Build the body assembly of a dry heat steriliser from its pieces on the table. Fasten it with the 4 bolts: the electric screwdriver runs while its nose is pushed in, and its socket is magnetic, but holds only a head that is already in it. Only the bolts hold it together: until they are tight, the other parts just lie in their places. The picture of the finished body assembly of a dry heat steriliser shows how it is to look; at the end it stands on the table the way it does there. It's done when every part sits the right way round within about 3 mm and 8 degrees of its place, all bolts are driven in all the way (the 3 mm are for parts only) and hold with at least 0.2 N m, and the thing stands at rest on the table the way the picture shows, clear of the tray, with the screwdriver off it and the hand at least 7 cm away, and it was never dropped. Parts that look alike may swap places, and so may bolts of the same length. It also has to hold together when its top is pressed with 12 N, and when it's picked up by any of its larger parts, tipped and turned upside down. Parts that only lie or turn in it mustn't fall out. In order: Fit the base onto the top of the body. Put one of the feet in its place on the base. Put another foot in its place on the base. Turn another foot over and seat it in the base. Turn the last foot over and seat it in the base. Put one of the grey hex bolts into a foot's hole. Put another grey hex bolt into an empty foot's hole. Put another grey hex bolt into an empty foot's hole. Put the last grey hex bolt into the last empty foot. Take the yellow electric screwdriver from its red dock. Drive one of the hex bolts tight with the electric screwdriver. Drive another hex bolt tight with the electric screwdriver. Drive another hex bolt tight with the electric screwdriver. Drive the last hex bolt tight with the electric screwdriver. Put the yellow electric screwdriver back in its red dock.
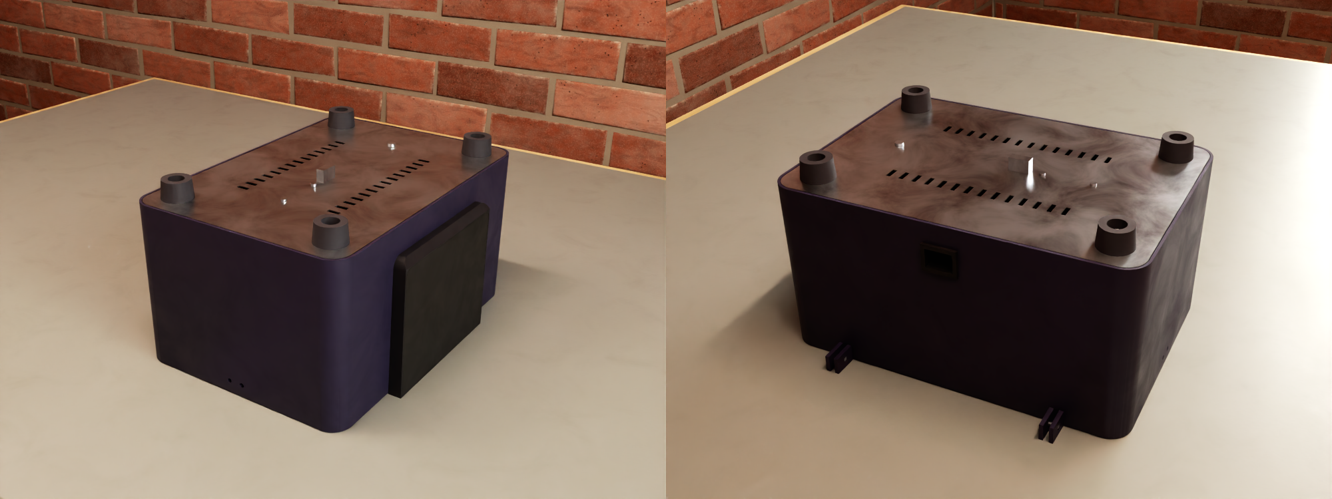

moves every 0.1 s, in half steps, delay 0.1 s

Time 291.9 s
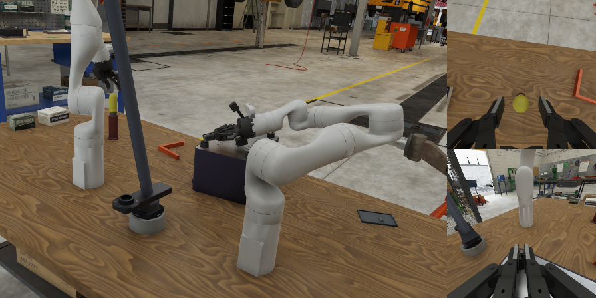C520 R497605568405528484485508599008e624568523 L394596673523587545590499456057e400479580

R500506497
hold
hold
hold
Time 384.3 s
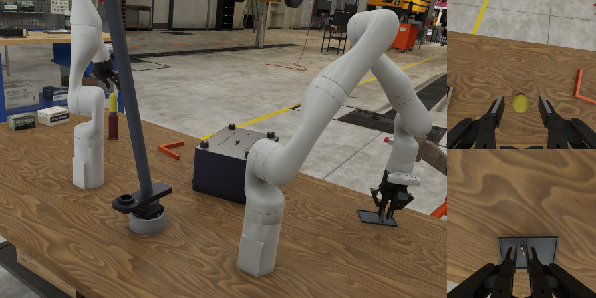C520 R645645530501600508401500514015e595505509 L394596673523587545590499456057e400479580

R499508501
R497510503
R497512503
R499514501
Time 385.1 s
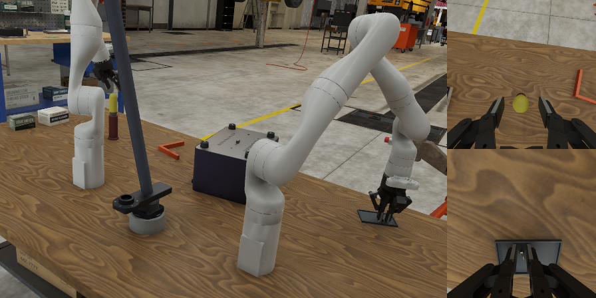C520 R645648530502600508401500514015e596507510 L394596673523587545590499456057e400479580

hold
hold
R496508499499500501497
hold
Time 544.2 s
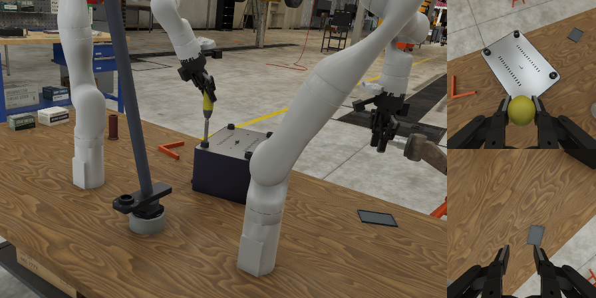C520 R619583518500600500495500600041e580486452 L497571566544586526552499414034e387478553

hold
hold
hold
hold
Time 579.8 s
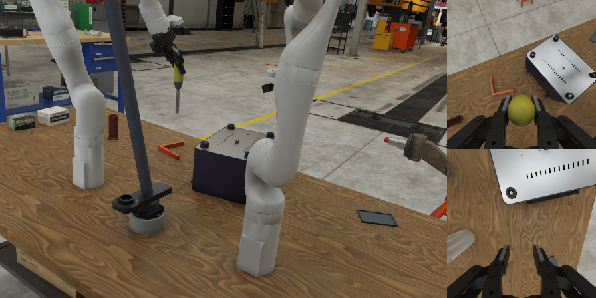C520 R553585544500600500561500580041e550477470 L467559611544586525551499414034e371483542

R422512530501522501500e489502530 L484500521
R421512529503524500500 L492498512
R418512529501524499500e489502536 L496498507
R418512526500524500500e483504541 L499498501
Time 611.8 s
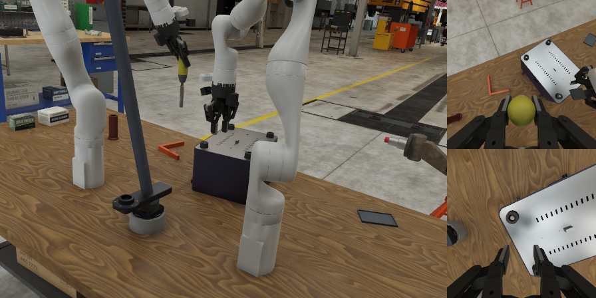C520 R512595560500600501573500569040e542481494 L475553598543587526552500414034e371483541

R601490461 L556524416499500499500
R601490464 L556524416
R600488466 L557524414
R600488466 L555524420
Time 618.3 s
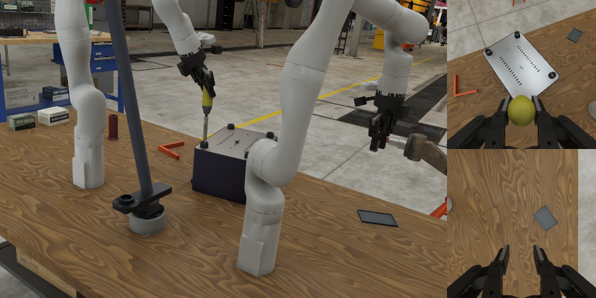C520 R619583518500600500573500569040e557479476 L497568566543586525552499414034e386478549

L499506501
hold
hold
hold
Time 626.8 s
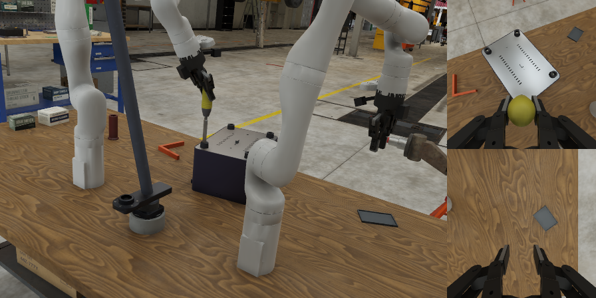C520 R619583518500600500573500569040e557479476 L496570566543587525552499414034e386478550

hold
hold
hold
L499498499
hold
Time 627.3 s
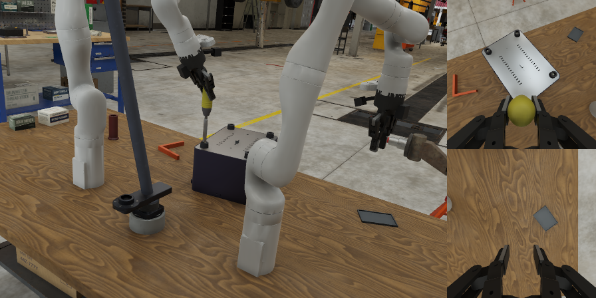C520 R619583518500600500573500569040e557479476 L496569566543586525552499414034e386478549

hold
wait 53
L503500500
hold
L503500500
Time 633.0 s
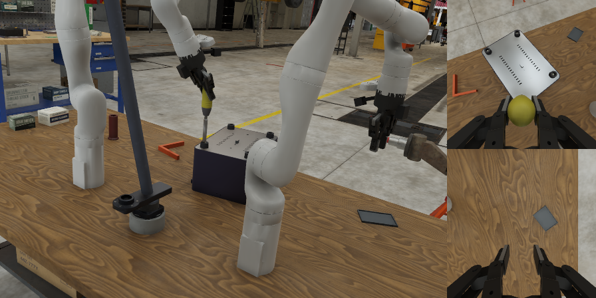C520 R619583518500600500573500569040e557479476 L497569566543586525552499414034e386478550

L503500500
hold
L500500500
L499500499
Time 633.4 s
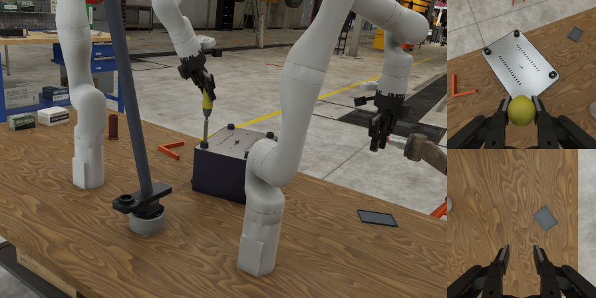C520 R619583518500600500573500569040e557479476 L497570566543587525552499414034e387478550

hold
L499500499
hold
hold
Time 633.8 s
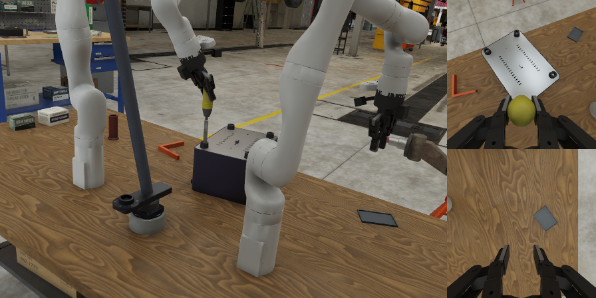C520 R619583518500600500573500569040e557479476 L497570566544586526552499414034e386478550

L497502500
hold
L497502500
L497502500
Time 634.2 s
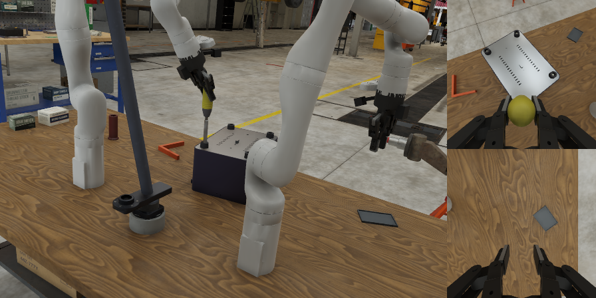C520 R619583518500600500573500569040e557479476 L497570566544586525552499414034e386478549

hold
L497502500
hold
hold
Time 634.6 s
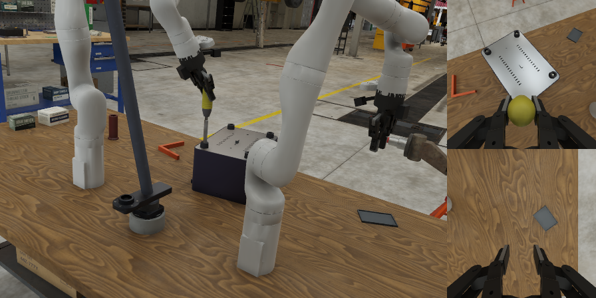C520 R619583518500600500573500569040e557479476 L496570566544586525552499414034e385478549

L499502499
hold
hold
hold
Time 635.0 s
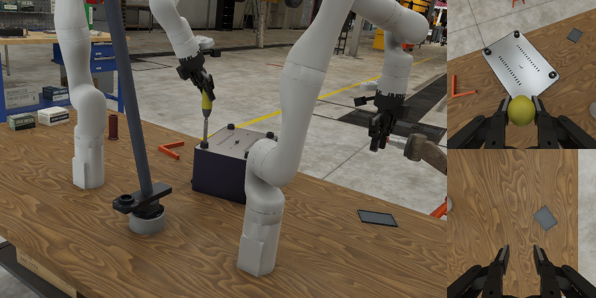C520 R619583518500600500573500569040e557479476 L496570565544586526552499414034e385478549

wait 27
L499502501
hold
hold
hold
hold
hold
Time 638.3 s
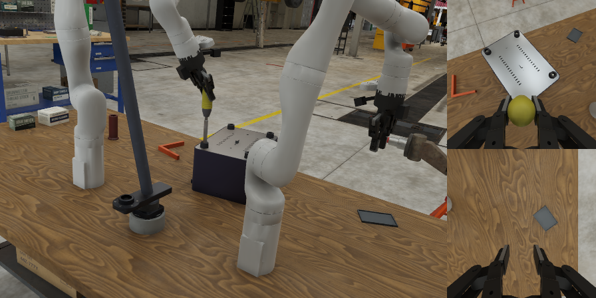C520 R619583518500600500573500569040e557479476 L496570566544586525552498414034e385478549

hold
hold
L497500500
hold
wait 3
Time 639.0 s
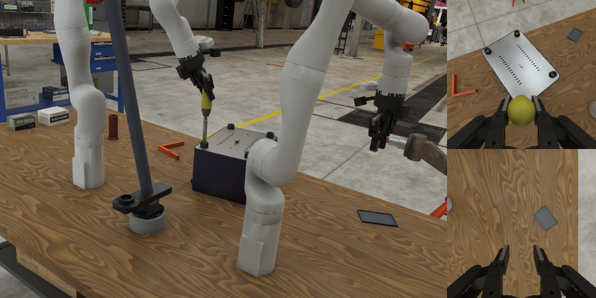C520 R619583518500600500573500569040e557479476 L496570566544586525552499414034e385478549

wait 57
L500500500
hold
hold
hold
L503498500
hold
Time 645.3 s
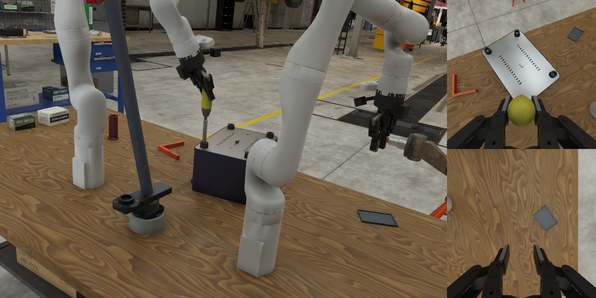C520 R619583518500600500573500569040e557479476 L496570566544586525552499414034e386478549

hold
L503498500
hold
hold
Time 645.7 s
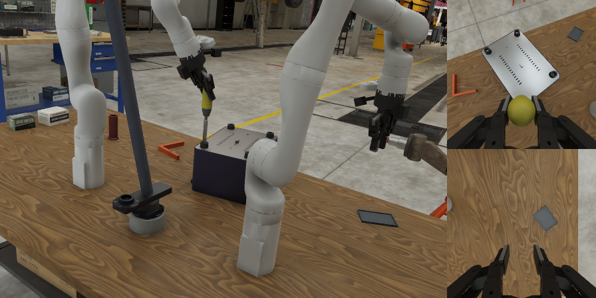C520 R619583518500600500573500569040e557479476 L497570566543587525552499415034e386478550

hold
L500500500
hold
hold
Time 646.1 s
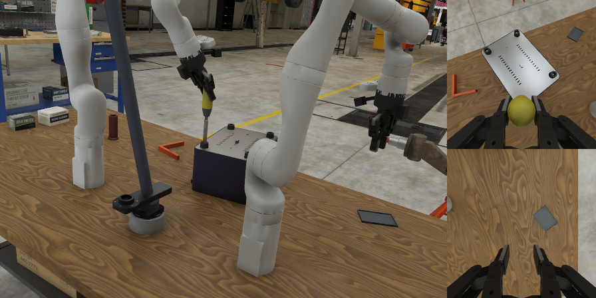C520 R619583518500600500573500569040e557479476 L497570566543586525552499414034e386478550

hold
L500502500
hold
hold
L499502501
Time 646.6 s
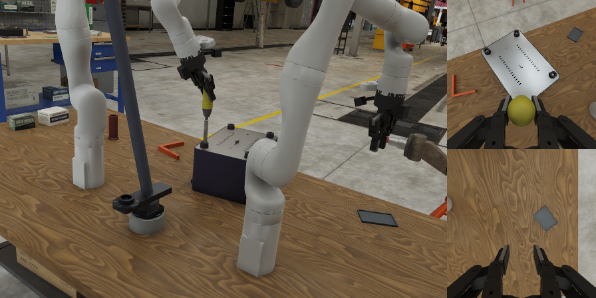C520 R619583518500600500573500569040e557479476 L497570566544586525552499414034e386478550

hold
hold
hold
hold
hold
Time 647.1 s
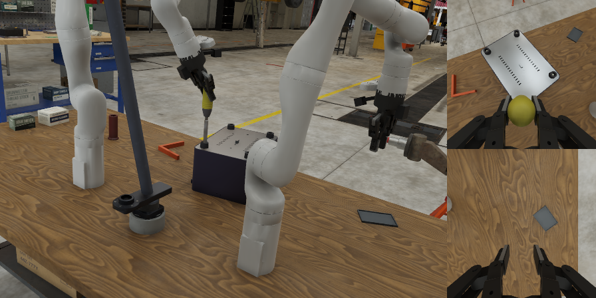C520 R619583518500600500573500569040e557479476 L497570566544586525552499414034e386478550

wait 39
L500500500
hold
L499500501
hold
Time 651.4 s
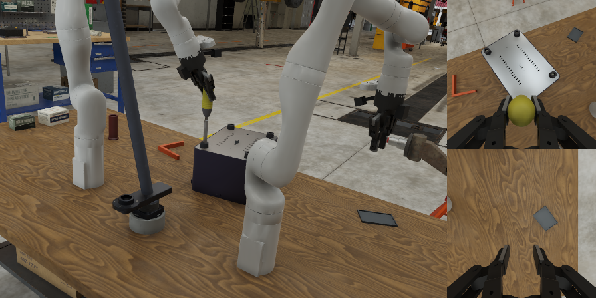C520 R619583518500600500573500569040e557479476 L497570566544586525552499414034e386478550

L497498500
L499498499
hold
hold
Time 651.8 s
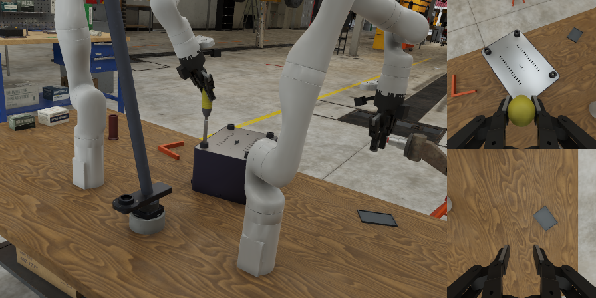C520 R619583518500600500573500569040e557479476 L496570566544586525552499414034e386478549

hold
hold
L499500499
hold
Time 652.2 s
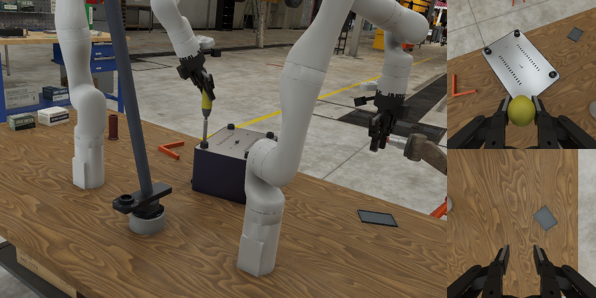C520 R619583518500600500573500569040e557479476 L496570566544586525552499415034e386478549

hold
hold
L497498500
hold
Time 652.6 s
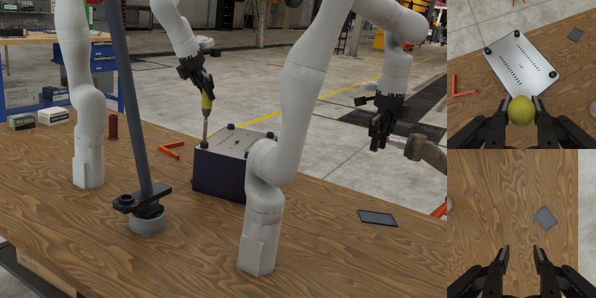C520 R619583518500600500573500569040e557479476 L496570566544586526552499414034e385478549

hold
hold
hold
hold
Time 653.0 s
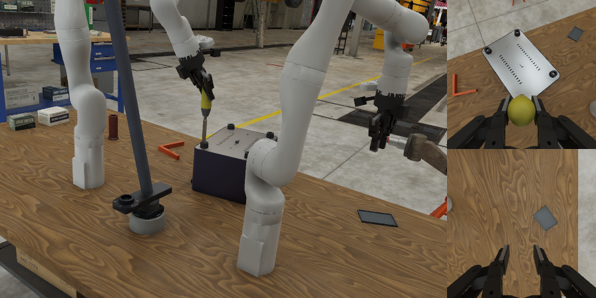C520 R619583518500600500573500569040e557479476 L496570566543586525552499414034e385478549

hold
hold
hold
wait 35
L500498500
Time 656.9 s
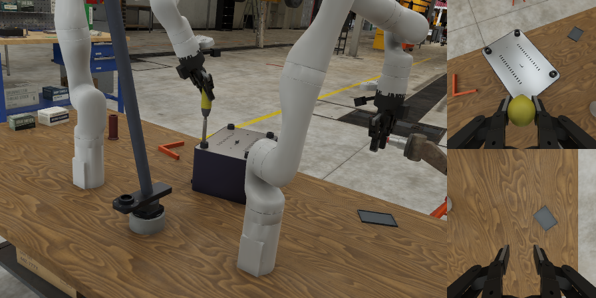C520 R619583518500600500573500569040e557479476 L496570566543586525552499414034e385478549

L501494501
L503492500
L507494501
L513498501
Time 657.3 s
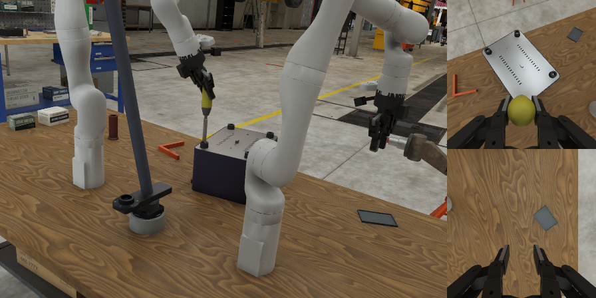C520 R619583518500600500573500569040e557479476 L497569566543586525552499414034e386478550

L519498503
L521496503
L520498504
L517502505
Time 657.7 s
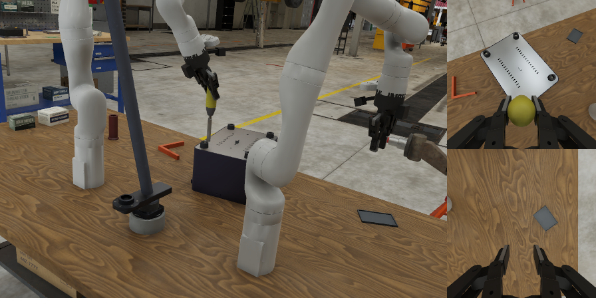C520 R619583518500600500573500569040e557479476 L501569566543587525552499415034e391477553

L513506503
L507510501
L500512500
L497512497
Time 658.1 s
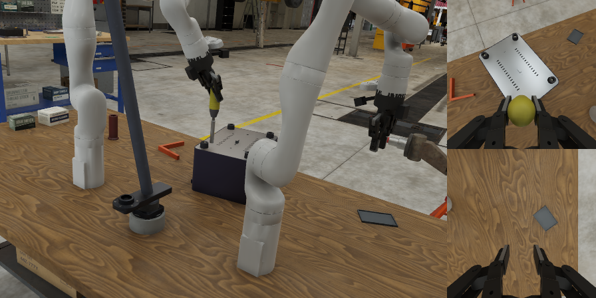C520 R619583518500600500573500569040e557479476 L502571567543587525552499415034e393477555

L497508497
hold
L497500500
hold
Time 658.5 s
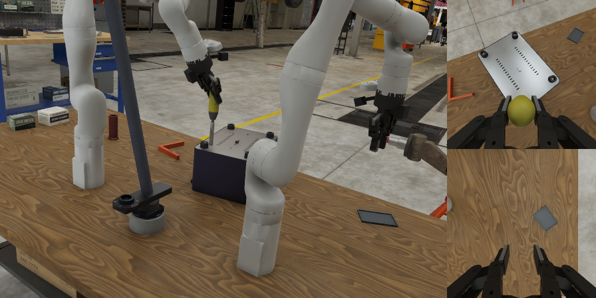C520 R619583518500600500573500569040e557479476 L502572567543586525552499414034e393477555

L497498500
L499498499
hold
hold
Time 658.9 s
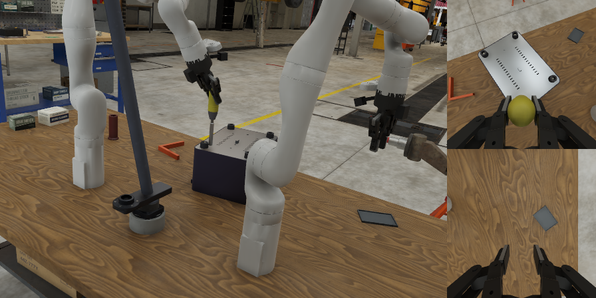C520 R619583518500600500573500569040e557479476 L502572566543586525552499414034e393477555

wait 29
L499500499
hold
hold
L497498500
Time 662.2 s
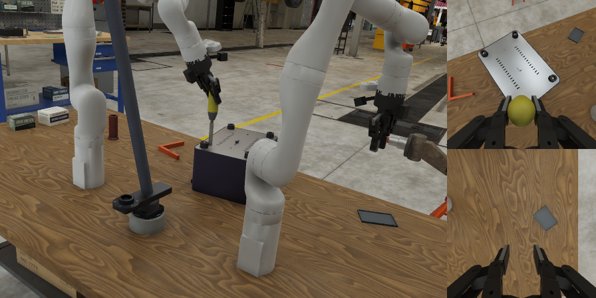C520 R619583518500600500573500569040e557479476 L501572566543586525552499414034e393477555

hold
hold
hold
hold
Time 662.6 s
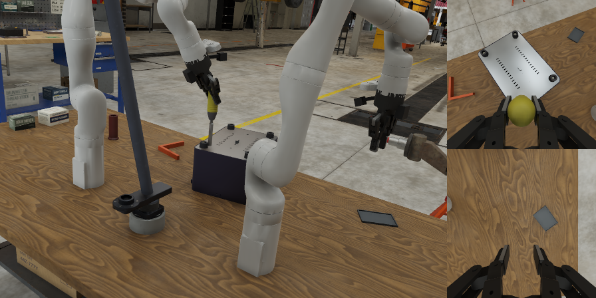C520 R619583518500600500573500569040e557479476 L501572566543586525552499414034e392477554

hold
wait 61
L503496500
L503494500
L503490500
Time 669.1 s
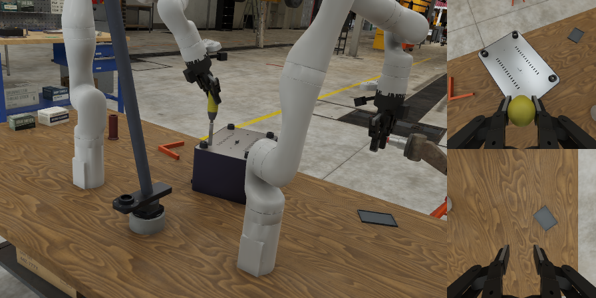C520 R619583518500600500573500569040e557479476 L502572566543586525552499414034e393477555

L500486500
L499480499
L494482498
L486486498
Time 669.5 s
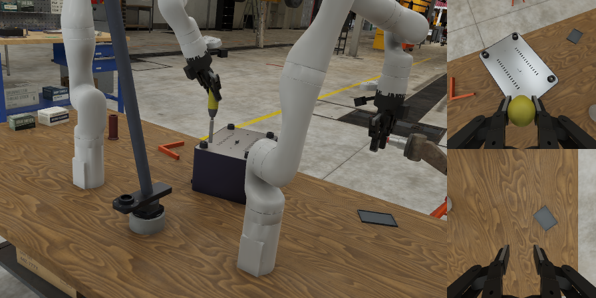C520 R619583518500600500573500569040e557479476 L501569566544586525552499414034e391477553

L474494499
L469496496
L467498495
L467500495
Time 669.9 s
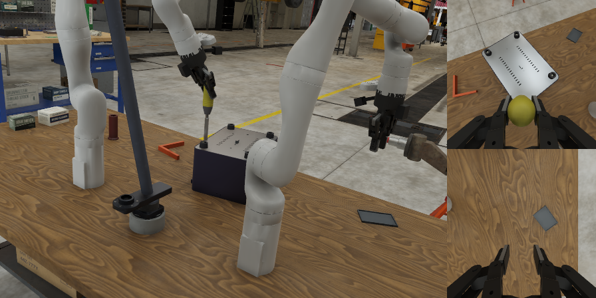C520 R619584518500600500573500569040e557479476 L495568566544586525552499414034e384479548

L471502496
L476504497
L483508498
L491514498
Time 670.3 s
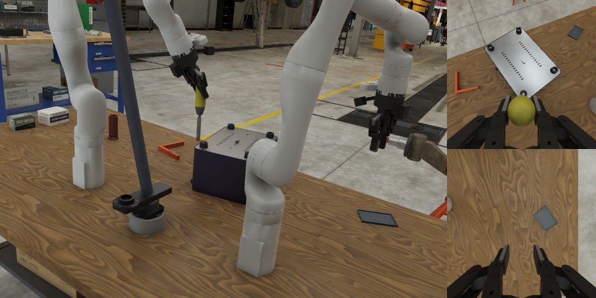C520 R619584518500600500573500569040e557479476 L490569565544586525552499414034e379480545

L496518499
L500514500
L503506500
hold
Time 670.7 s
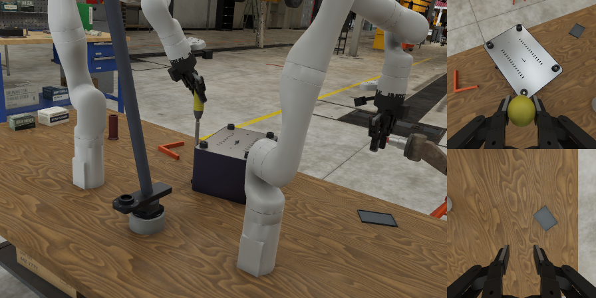C520 R619584518500600500573500569040e557479476 L490572565543586525552499415034e380480545

L500500500
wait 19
L501498499
L503498500
hold
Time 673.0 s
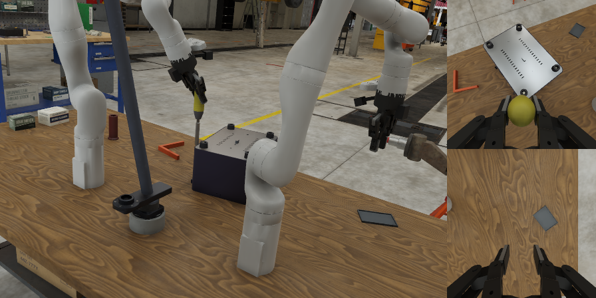C520 R619583518500600500573500569040e557479476 L490572565543586525552499414034e380480545

hold
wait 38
L501498499
hold
hold
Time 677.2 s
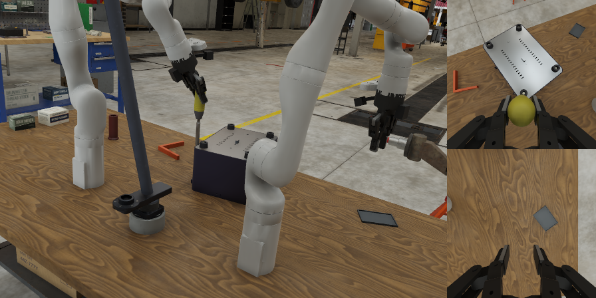C520 R619583518500600500573500569040e557479476 L491572565543586525552499414034e380480546

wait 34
L501498501
L504498501
hold
hold
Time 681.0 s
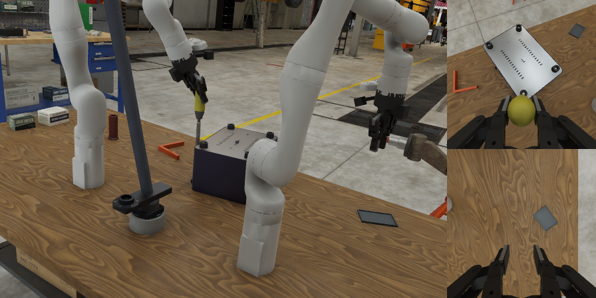C520 R619583518500600500573500569040e557479476 L491572565543587525552499414034e381479546

hold
hold
hold
hold
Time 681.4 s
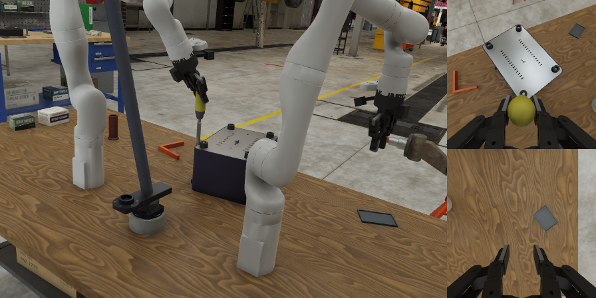C520 R619583518500600500573500569040e557479476 L491572565543586525552499414034e381480546

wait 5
L500500500
hold
hold
L500498500
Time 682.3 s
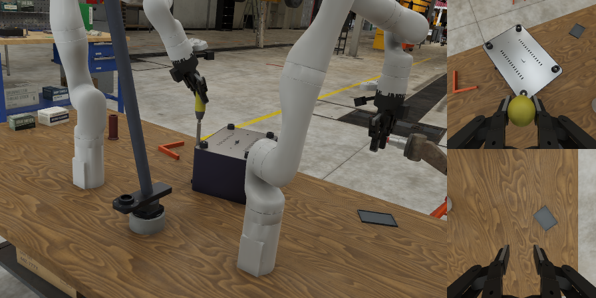C520 R619583518500600500573500569040e557479476 L491572565543586525552499414034e381479546

hold
hold
hold
hold
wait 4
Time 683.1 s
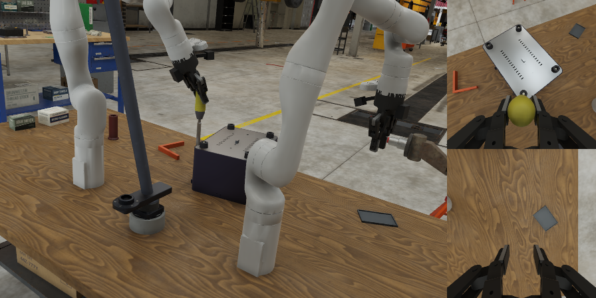C520 R619583518500600500573500569040e557479476 L491572565543586525552499414034e381479546

hold
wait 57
L501498499
hold
hold
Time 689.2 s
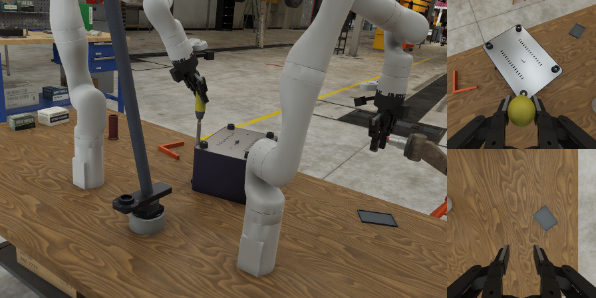C520 R619583518500600500573500569040e557479476 L491572565543586525552499414034e381479546

hold
hold
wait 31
L499498501
L497498500
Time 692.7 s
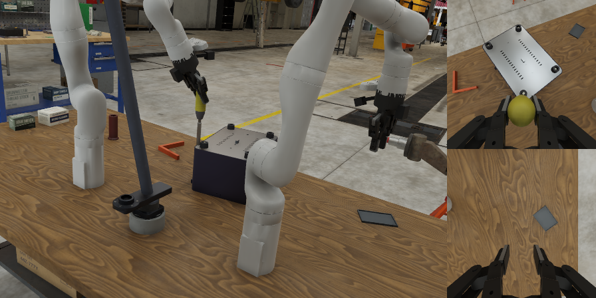C520 R619583518500600500573500569040e557479476 L491572565543586525552499414034e381479546

L496496499
L496492499
L497486500
L499482499
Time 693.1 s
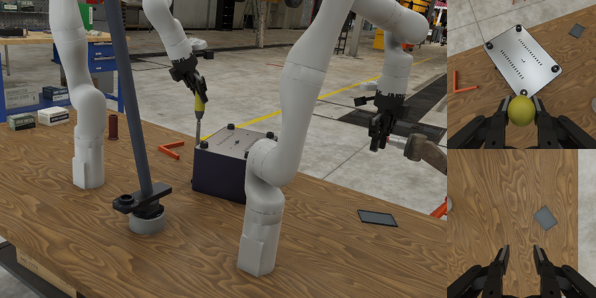C520 R619583518500600500573500569040e557479476 L491571565543586525552499415034e380480545

L504482498
L510484501500498500500
L516492503
L521496503
